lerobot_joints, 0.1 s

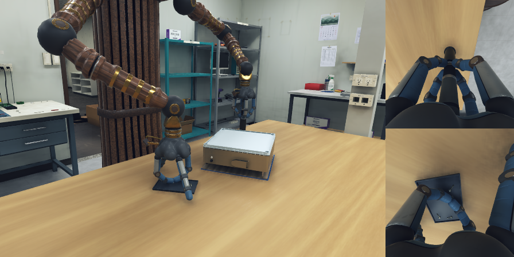R joints 56 60 -125 92 53 -62 -13, 547 -261 763, 0 -1 -100, 36 93 0, 0, tips 0 -8 162, 146 0 158, 0 8 162, -145 0 158. L joints 101 79 -135 120 52 -59 79, 335 511 880, 1 1 -100, -71 -70 -1, 23, tips 0 21 178, 21 0 178, 0 -22 178, -22 0 178. Torso joints 532. Base. Camera 1210 -853 1198, -67 70 -25, 72 69 1
{"right_j1.pos": 55.8, "right_j2.pos": 59.8, "right_j3.pos": -124.9, "right_j4.pos": 92.2, "right_j5.pos": 53.3, "right_j6.pos": -61.7, "right_j7.pos": -13.1, "right_grip.pos": 0, "right_thumb_x.pos": 0.0, "right_thumb_y.pos": -7.6, "right_thumb_z.pos": 162.2, "right_index_x.pos": 145.7, "right_index_y.pos": 0.0, "right_index_z.pos": 157.9, "right_middle_x.pos": -0.3, "right_middle_y.pos": 8.2, "right_middle_z.pos": 162.2, "right_ring_x.pos": -145.4, "right_ring_y.pos": 0.4, "right_ring_z.pos": 158.1, "left_j1.pos": 101.0, "left_j2.pos": 78.8, "left_j3.pos": -135.3, "left_j4.pos": 119.8, "left_j5.pos": 52.2, "left_j6.pos": -59.4, "left_j7.pos": 78.8, "left_grip.pos": 12, "left_thumb_x.pos": 0.0, "left_thumb_y.pos": 20.7, "left_thumb_z.pos": 177.9, "left_index_x.pos": 20.9, "left_index_y.pos": 0.2, "left_index_z.pos": 178.2, "left_middle_x.pos": 0.0, "left_middle_y.pos": -21.9, "left_middle_z.pos": 178.1, "left_ring_x.pos": -21.7, "left_ring_y.pos": 0.0, "left_ring_z.pos": 178.3, "t1.pos": 532.4, "forward.pos": 0.0, "left.pos": 0.0, "turn_left.pos": 0.0}

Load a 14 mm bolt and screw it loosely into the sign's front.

{"right_j1.pos": 55.9, "right_j2.pos": 60.0, "right_j3.pos": -124.8, "right_j4.pos": 92.6, "right_j5.pos": 53.4, "right_j6.pos": -61.9, "right_j7.pos": -13.0, "right_grip.pos": 0, "right_thumb_x.pos": 0.0, "right_thumb_y.pos": -6.0, "right_thumb_z.pos": 161.9, "right_index_x.pos": 139.7, "right_index_y.pos": 0.0, "right_index_z.pos": 162.9, "right_middle_x.pos": -0.3, "right_middle_y.pos": 5.5, "right_middle_z.pos": 160.8, "right_ring_x.pos": -139.0, "right_ring_y.pos": 0.4, "right_ring_z.pos": 163.5, "left_j1.pos": 101.0, "left_j2.pos": 78.6, "left_j3.pos": -135.4, "left_j4.pos": 119.6, "left_j5.pos": 52.2, "left_j6.pos": -59.3, "left_j7.pos": 78.9, "left_grip.pos": 4, "left_thumb_x.pos": 0.0, "left_thumb_y.pos": -3.2, "left_thumb_z.pos": 162.2, "left_index_x.pos": -13.1, "left_index_y.pos": 1.0, "left_index_z.pos": 154.2, "left_middle_x.pos": -1.8, "left_middle_y.pos": 12.1, "left_middle_z.pos": 154.1, "left_ring_x.pos": 13.3, "left_ring_y.pos": 1.7, "left_ring_z.pos": 153.3, "t1.pos": 532.1, "forward.pos": -0.1, "left.pos": 0.0, "turn_left.pos": 0.0}
